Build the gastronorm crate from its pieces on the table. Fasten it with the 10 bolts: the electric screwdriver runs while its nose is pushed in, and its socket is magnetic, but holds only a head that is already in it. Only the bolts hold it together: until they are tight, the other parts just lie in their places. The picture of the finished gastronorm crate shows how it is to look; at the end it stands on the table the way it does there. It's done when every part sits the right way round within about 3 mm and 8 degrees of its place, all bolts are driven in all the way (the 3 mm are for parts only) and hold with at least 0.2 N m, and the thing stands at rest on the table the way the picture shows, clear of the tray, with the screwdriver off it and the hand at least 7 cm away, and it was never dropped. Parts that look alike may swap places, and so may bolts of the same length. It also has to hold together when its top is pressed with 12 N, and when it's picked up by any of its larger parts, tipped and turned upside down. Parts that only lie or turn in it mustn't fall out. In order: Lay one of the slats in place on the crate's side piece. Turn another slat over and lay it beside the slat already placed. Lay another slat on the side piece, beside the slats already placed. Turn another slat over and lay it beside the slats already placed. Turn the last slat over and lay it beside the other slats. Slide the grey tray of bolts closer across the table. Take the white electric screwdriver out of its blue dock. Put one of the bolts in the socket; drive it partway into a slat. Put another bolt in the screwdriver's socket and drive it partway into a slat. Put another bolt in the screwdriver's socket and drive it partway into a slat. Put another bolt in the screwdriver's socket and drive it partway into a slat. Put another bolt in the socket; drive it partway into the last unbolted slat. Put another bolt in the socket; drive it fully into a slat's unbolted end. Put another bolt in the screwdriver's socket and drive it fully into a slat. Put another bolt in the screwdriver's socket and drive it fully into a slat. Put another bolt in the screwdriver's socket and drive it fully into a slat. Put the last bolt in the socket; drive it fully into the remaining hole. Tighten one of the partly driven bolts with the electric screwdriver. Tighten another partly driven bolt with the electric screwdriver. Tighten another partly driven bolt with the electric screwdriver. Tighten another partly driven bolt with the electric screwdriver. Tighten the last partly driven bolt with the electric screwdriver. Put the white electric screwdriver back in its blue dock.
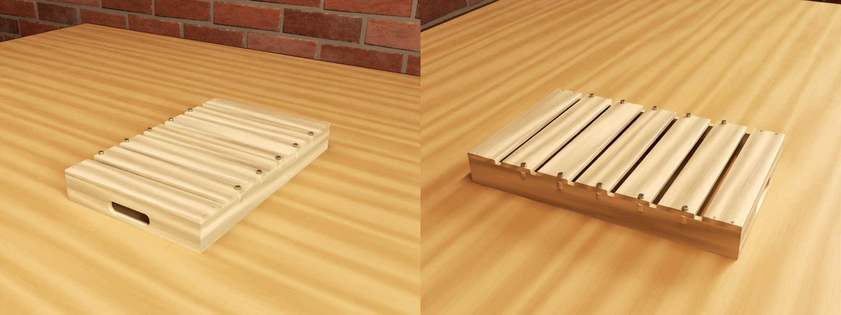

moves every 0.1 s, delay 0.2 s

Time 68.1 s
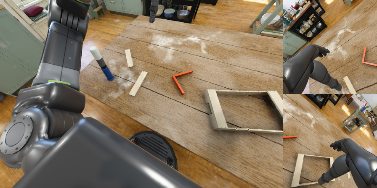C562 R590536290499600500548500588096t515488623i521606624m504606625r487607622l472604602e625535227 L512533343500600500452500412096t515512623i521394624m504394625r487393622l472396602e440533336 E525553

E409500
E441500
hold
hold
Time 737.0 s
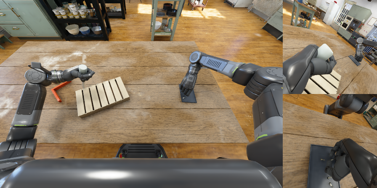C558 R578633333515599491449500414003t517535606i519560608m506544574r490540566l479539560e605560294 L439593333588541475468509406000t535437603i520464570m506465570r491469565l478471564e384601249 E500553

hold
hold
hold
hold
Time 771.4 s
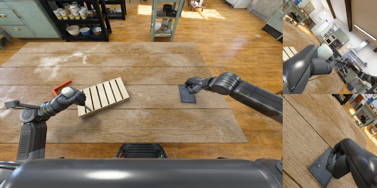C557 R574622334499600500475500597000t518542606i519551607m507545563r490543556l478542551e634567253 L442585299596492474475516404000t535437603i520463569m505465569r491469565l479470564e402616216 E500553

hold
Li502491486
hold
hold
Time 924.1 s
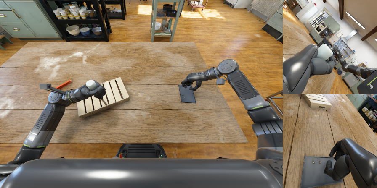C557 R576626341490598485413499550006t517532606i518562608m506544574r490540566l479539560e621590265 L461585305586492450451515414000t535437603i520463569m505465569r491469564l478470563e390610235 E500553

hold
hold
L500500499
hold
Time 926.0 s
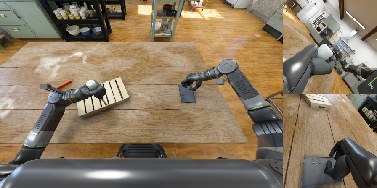C557 R576626341490598485413499550006t517532606i518562608m506544574r490540566l479539560e621590265 L461585305586492450451515414000t535437603i520463569m506465569r491469564l478470563e390610235 E500553

Ll500489484
hold
L500502500
hold
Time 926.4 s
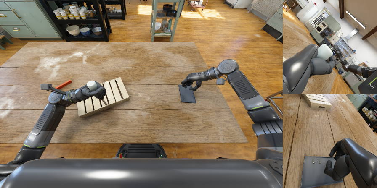C557 R576626341490598485413499550006t517532606i518562608m506544574r490540566l479539560e621590265 L462586305586493450451516414000t535437603i520463569m506465569r491469564l479470563e390610235 E500553

hold
L499502500
hold
hold
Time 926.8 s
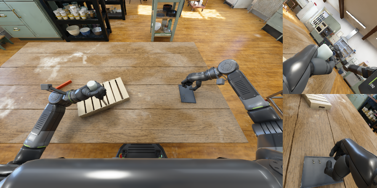C557 R576626341490598485413499550006t517532606i518562608m506544574r490540566l479539560e621590265 L462586305586493450451516414000t535437603i520463569m506465569r491469565l479470563e390610235 E500553

Lm500489490
hold
hold
hold
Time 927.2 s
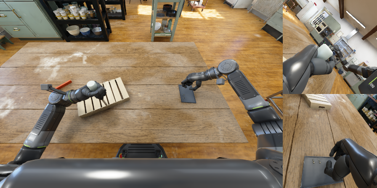C557 R576626341490598485413499550006t517532606i518562608m506544574r490540566l479539560e621590265 L461586305586493450451516414000t535437603i520463569m506465569r491469564l479470563e390610234 E500553

hold
hold
Li501491488
hold
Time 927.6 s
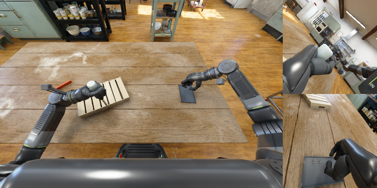C557 R576626341490598485413499550006t517532606i518562608m506544574r490540566l479539560e621590265 L461586305586493450451516414000t535437603i520463569m506465569r491469564l479470563e390610234 E500553

hold
hold
Lm499489491
hold
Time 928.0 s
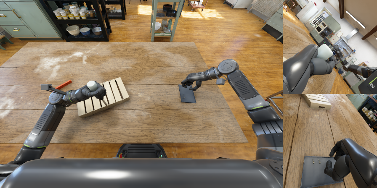C557 R576626341490598485413499550006t517532606i518562608m506544574r490540566l479539560e621590265 L461586305586493450451516414000t535437603i520463569m506465569r491469565l479470563e390610234 E500553

Lr498488489l499489485
hold
Li501491487
hold
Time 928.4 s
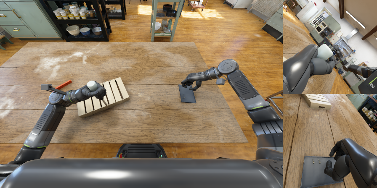C557 R576626341490598485413499550006t517532606i518562608m506544574r490540566l479539560e621590265 L461586305586493450451516414000t535437603i520463569m505465569r491469564l478470563e390610234 E500553

Lm500489490
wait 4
Lr499488490
hold
hold
L500501500
hold
hold
hold
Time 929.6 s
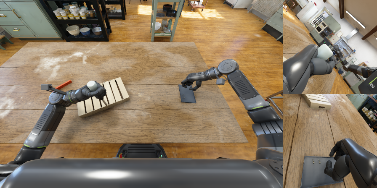C557 R576626341490598485413499550006t517532606i518562608m506544574r490540566l479539560e621590265 L462586305586493450451516414000t535437603i520463569m506465569r491469564l478470563e390610234 E500553

hold
Ll500489484
L500502500
hold
hold
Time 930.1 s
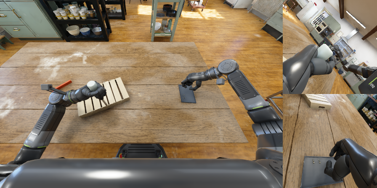C557 R576626341490598485413499550006t517532606i518562608m506544574r490540566l479539560e621590265 L462586305586493450451516414000t535437603i520463569m506465569r491469564l479470563e390610234 E500553

hold
hold
L500502500
hold
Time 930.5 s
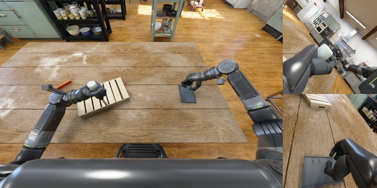C557 R576626341490598485413499550006t517532606i518562608m506544574r490540566l479539560e621590265 L462586305586493450451516414000t535437603i520463569m506465569r491469564l479470563e390610234 E500553

L499502500r499488489
L499502500
hold
Ll499489484
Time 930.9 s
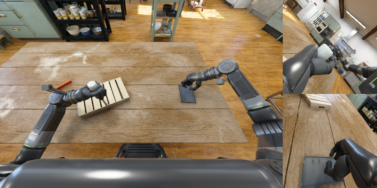C557 R576626341490598485413499550006t517532606i518562608m506544574r490540566l479539560e621590265 L462586305586493450451516414000t535437603i520463569m506465569r491469564l479470563e390610234 E500553

L499502500
hold
hold
L500502500
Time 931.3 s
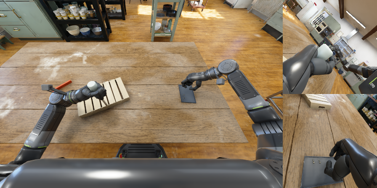C557 R576626341490598485413499550006t517532606i518562608m506544574r490540566l479539560e621590265 L461586305586493450451516414000t535437603i520463569m506465569r491469564l478470563e390610234 E500553

L500503501r498488490
hold
L499502500
hold
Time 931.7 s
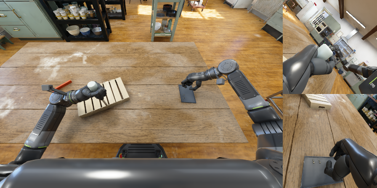C557 R576626341490598485413499550006t517532606i518562608m506544574r490540566l479539560e621590265 L462587305586493450451516414000t535437603i520463569m506465569r491469564l478470563e390611234 E500553

L499502500
hold
hold
Lm499488491
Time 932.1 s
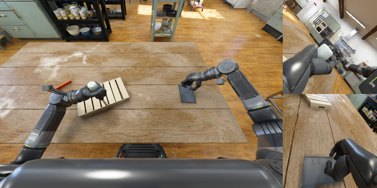C557 R576626341490598485413499550006t517532606i518562608m506544574r490540566l479539560e621590265 L461587304586493450451516414000t535437603i520463569m506465569r491469564l478470563e390611234 E500553

hold
L500502500l499489485
L500502500i500491486
hold
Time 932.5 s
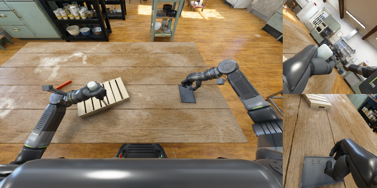C557 R576626341490598485413499550006t517532606i518562608m506544574r490540566l479539560e621590265 L461587305586493450452516414000t535437603i520463569m505465569r491469565l478470563e391611234 E500553

Lm500489490
Lr499488489
hold
hold
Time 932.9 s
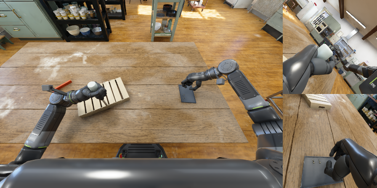C557 R576626341490598485413499550006t517532606i518562608m506544574r490540566l479539560e621590265 L462587305586493450451516414000t535437603i520463569m505465569r491469565l478470563e390611234 E500553

Ll500489484
hold
hold
Li501491486
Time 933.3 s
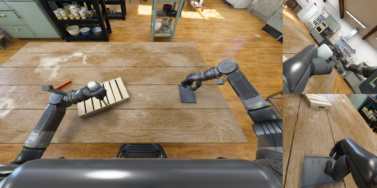C557 R576626341490598485413499550006t517532606i518562608m506544574r490540566l479539560e621590265 L462587305586493450451516414000t535437603i520463569m505465569r491469564l478470563e390611234 E500553

hold
hold
hold
hold
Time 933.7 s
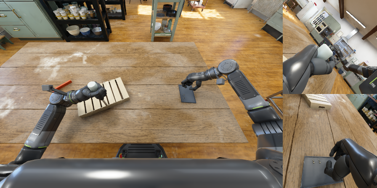C557 R576626341490598485413499550006t517532606i518562608m506544574r490540566l479539560e621590265 L462587305586493450451516414000t535437603i520463569m505465569r491469564l479470563e390611234 E500553

hold
hold
hold
hold
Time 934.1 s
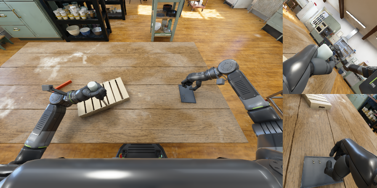C557 R576626341490598485413499550006t517532606i518562608m506544574r490540566l479539560e621590265 L462587305586493450451516414000t535437603i520463569m505465569r491469564l479470563e390611234 E500553

hold
hold
hold
L499501498500500499500
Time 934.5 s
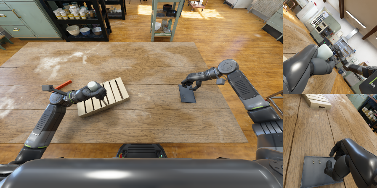C557 R576626341490598485413499550006t517532606i518562608m506544574r490540566l479539560e621590265 L462587305586493450451516414000t535437603i520463569m505465569r491469564l479470563e390611234 E500553

L500500496502500500500
L501501494504500501500
L503502490506500502500
L504504486510500503500
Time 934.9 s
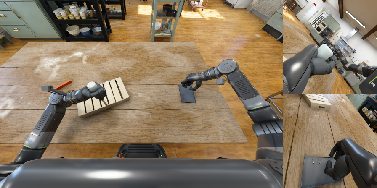C557 R576626341490598485413499550006t517532606i518562608m506544574r490540566l479539560e621590265 L462587303586495450451517415000t535437603i520463569m505465569r491469564l479470563e390611233 E500553

L507508481514501505500
L508511477516500506500
L509513476518500506500
L508513477518501506500i501491487r498488490
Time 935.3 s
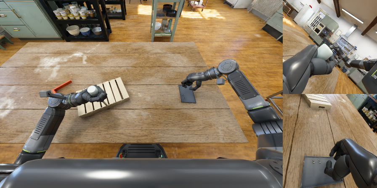C557 R576626341490598485413499550006t517532606i518562608m506544574r490540566l479539560e621590265 L464589297586507449450527418000t535437603i520463569m505465569r491469564l479470563e392611228 E500553

L507511480516501506500
L505507484512500505500
L503500489508500503500
L503495492505501501500l499489485
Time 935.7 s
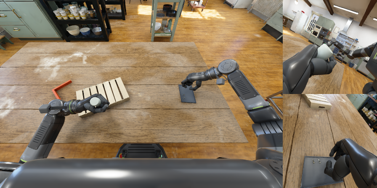C558 R577625337491598485413499549006t517532606i518562608m506544574r490540566l479539560e622589262 L469594283585526454448541425000t535437603i520463569m505465569r491469564l479470563e396611215 E500553

L502493495
L501494497
hold
hold
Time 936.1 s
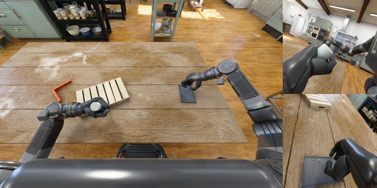C557 R576626341490598485413499550006t517532606i518562608m506544574r490540566l479539560e621590265 L469594285584529454446544429000t535437603i520463569m505465569r491469564l478470563e394612219 E500553

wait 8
Lr499488489
hold
hold
hold
hold
hold
hold
hold
Ll500489484
hold
hold
hold
hold
hold
Lr499488490
hold
hold
hold
hold
R499499500500500499500
R495499502501500497500
R490498504502501495500
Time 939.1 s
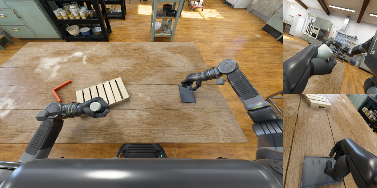C557 R576626341491598485414500550006t517532606i518562608m506544574r490540566l479539560e621589265 L469594285584529454446544429000t535437603i520463569m505465569r491469564l479470563e394611220 E500553

R483497508503502491500
R477497511504502487500
R472496514505502484500
R470495515506503482500 Lm500489490l499489485
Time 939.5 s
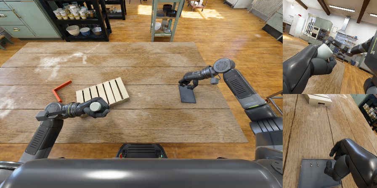C557 R571625344502599489415508552006t517532606i518562608m506544574r490540566l479539560e618590269 L469594285584529454446544429000t535437603i520463569m505465569r491469564l479470563e394611220 E500553

R468495516507503482500
R466496516507503482500 Lr498488490
R467497515507503482500
R468497514508502483500
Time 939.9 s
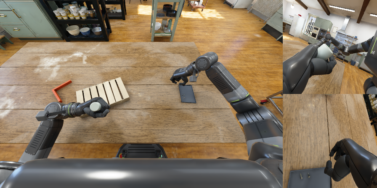C557 R559624351527596496421524557006t517532606i518562608m506544574r490540566l479539560e610590281 L469594285584529454446544429000t535437603i520463569m506465569r491469564l478470563e394611219 E500553

R469497512510501484500
R471498510511500485500
R474500507513497487500
R479501504514495489500
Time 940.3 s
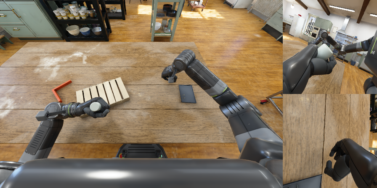C558 R547621353549587507430534563006t517532606i518562608m506544574r490540566l479539560e597590287 L468593282584529454445544429000t535437603i520463569m506465569r491469565l478470563e393610217 E500553

R486502499515493492500
R493503495516490495500
R500504491515488497500
R505504488513487498500e526501480
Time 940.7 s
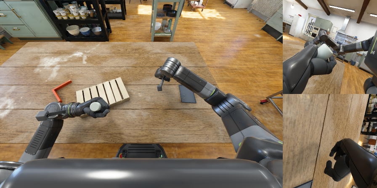C558 R540622355557577529428530563006t517532606i518562608m506544574r490540566l479539560e596592287 L468593282584529454445544429000t535437603i520463569m506465569r491469565l478470563e393610217 E500553

R508505486512485499500
R512506485511484500500
R514506484508483500500
R516506484506482499500 Lm500488491r499488490
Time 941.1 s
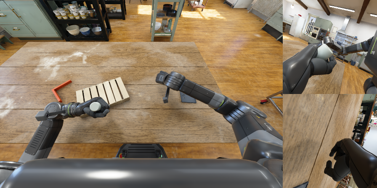C558 R543623350550568553417521552006t517532606i518562608m506544574r490540566l479539560e607591277 L468592282584529454445544429000t535437603i520463569m506465569r491469565l478470563e393610217 E500553

R517506484504481498500
R518506485501482498500 Ll500489484
R518505486498482498500
R517504488496482497500
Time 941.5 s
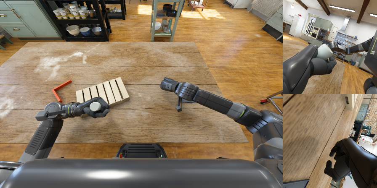C558 R549627347536563569407521529006t517532606i518562608m506544574r490540566l479539560e621586269 L469594285584529454446544429000t535437603i520463569m506465569r491469565l478470563e394611220 E500553

R516503490494482496500
R515502492492483495500
R514501494490484495500
R513501495489485495500
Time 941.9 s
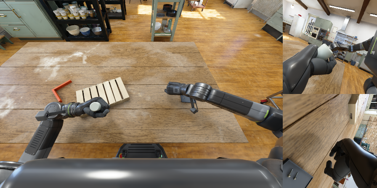C557 R555629343521567571404527503006t517532606i518562608m506544574r490540566l479539560e628575264 L469594285584529454446544429000t535437603i520463569m506465569r491469565l479470563e394611220 E500553

R512501495489485495500
R511500496488486495500 Lm499489490r499488489
R510499497487486495500
R508500498487486494500
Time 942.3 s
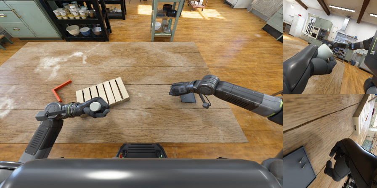C558 R560629340512576564408533479006t517532606i518562608m506544574r490540566l479539560e630568265 L469594285584529454446544429000t535437603i520463569m506465569r491469565l479470563e394611219 E500553

R507500499487486494500
R507500499486487494500
R507500499486487495500
R506500500486487495500
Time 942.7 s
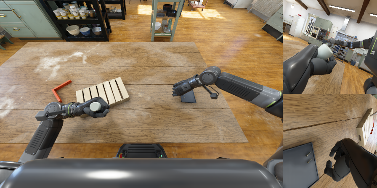C558 R563630339507586551417533455006t517532606i518562608m506544574r490540566l479539560e627567271 L469594285584529454446544429000t535437603i520463569m505465569r491469564l479470563e394611219 E500553

R505500501487488494500e486497523
R505499501486488494500
R506499501486488494500 Lr498488490
R506500500486488495500 Ll499489485
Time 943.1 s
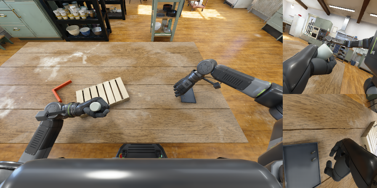C558 R565630339506594534429528435006t517532606i518562608m506544574r490540566l479539560e622567280 L468594285584529454446544429000t535437603i520463569m505465569r491469564l479470563e394611219 E500553

R505500500486488495500
R505499501486487495500
R504499502486487495500 Lm500489490
R504500502486488495500
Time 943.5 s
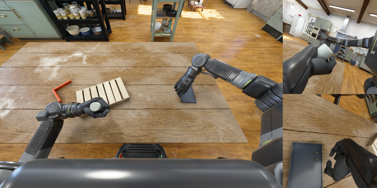C557 R568631338508598516444518419006t517532606i518562608m506544574r490540566l479539560e614568289 L469594285584529454446544429000t535437603i520463569m505465569r491469564l478470563e394611219 E500553

R504501501486488495500
R504502501487489495500
R503505501490491496500
R502507500493494497500
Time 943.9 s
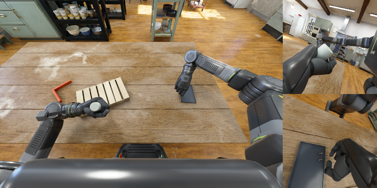C558 R570631338513599498460504408006t517532606i518562608m506544574r490540566l479539560e604569298 L469594285584529454446544429000t535437603i520463569m505465569r491469564l478470563e394611219 E500553

R501507499496497498500 Li501491488
R500505499
R500503500500499500500
hold
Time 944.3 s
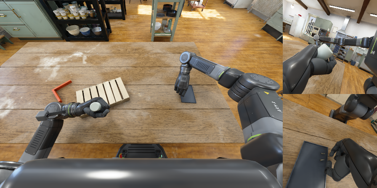C558 R570634338516598492465498406006t517532606i518562608m506544574r490540566l479539560e600570300 L469594285584529454446544429000t535437603i520463569m505465569r491469565l478470563e394611219 E500553

hold
Lr499488489
Ll500489484
R501499499
Li501491487
Lm500488491
R501501499
